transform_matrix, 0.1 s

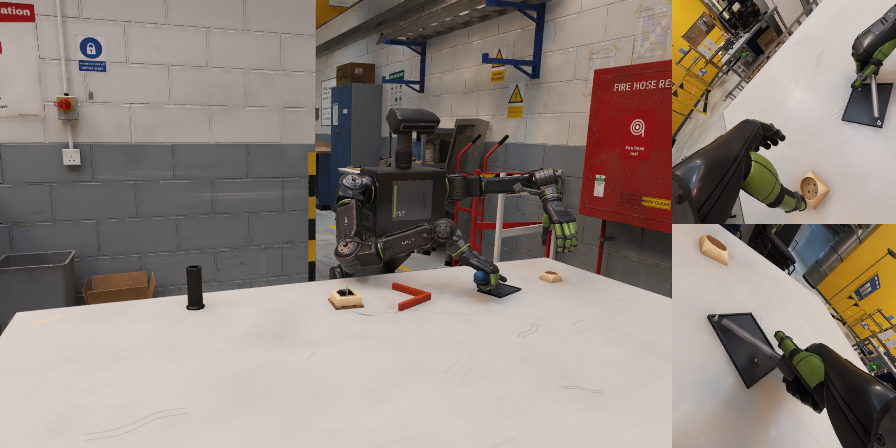R 560 -8 3, 14 2 -99, 68 73 11, 0, tips 66 96 79, 21 37 82, 6 30 71, -10 27 67, -27 40 74. L 501 276 120, 0 1 -100, -97 26 0, 85, tips 15 3 125, 21 -97 125, 4 -97 125, -12 -98 122, -28 -97 106. Base. Camera 1660 -869 468, -92 34 -19, 34 94 1
right matrix: -0.725 0.675 0.138 0.560 0.684 0.729 0.024 -0.008 -0.084 0.112 -0.990 0.003; gripper: 0.000; thumb: 0.066 0.096 0.079; index: 0.021 0.037 0.082; middle: 0.006 0.030 0.071; ring: -0.010 0.027 0.067; little: -0.027 0.040 0.074
left matrix: -0.260 -0.966 0.003 0.501 -0.966 0.260 0.006 0.276 -0.007 -0.002 -1.000 0.120; gripper: 0.085; thumb: 0.015 0.003 0.125; index: 0.021 -0.097 0.125; middle: 0.004 -0.097 0.125; ring: -0.012 -0.098 0.122; little: -0.028 -0.097 0.106
base: 0.000 0.000 0.000

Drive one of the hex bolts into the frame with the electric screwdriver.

right matrix: -0.724 0.675 0.141 0.569 0.684 0.729 0.022 -0.013 -0.088 0.112 -0.990 0.016; thumb: 0.065 0.096 0.080; index: 0.021 0.036 0.077; middle: 0.006 0.031 0.065; ring: -0.011 0.029 0.061; little: -0.027 0.040 0.072
left matrix: -0.260 -0.966 0.003 0.501 -0.966 0.260 0.006 0.276 -0.006 -0.002 -1.000 0.120; gripper: 0.086; little: -0.028 -0.098 0.106
